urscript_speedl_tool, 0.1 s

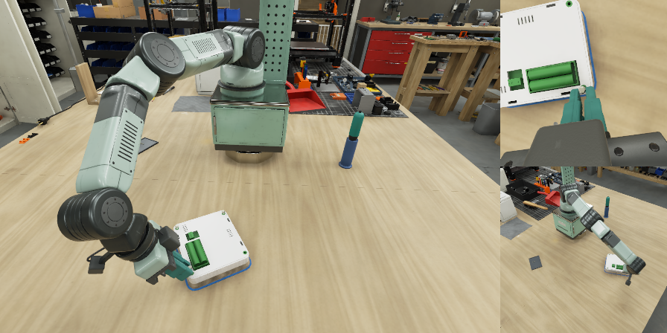R -127 477 315, 41 89 20, 44 0 -90, 8. Camera 534, 1 57 82, 100 -2 0

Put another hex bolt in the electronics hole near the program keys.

speedl(in_tool([-0.008, 0.000, 0.016, 0.00, 0.00, 0.00]), a=5)
rq_move(239)
